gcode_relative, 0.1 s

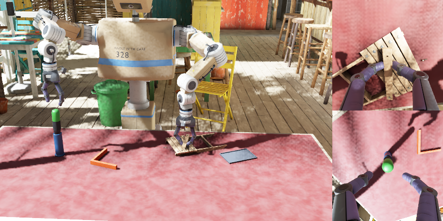R 474 -315 271, 0 0 -100, 50 87 0, 64, tips 0 -41 146, 0 40 146. L 396 277 41, 0 0 -100, -12 -99 0, 12, tips 0 16 145, 0 -13 145. Base. Camera 1936 271 828, -93 -5 -37, -6 100 0

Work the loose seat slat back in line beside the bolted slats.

T1 G91 G1 X0.0 Y0.0 Z0.0 A0.0 B0.0 C0.0 S64.4
T2 G91 G1 X-0.1 Y5.3 Z-0.5 A0.0 B0.0 C3.1 S0.0
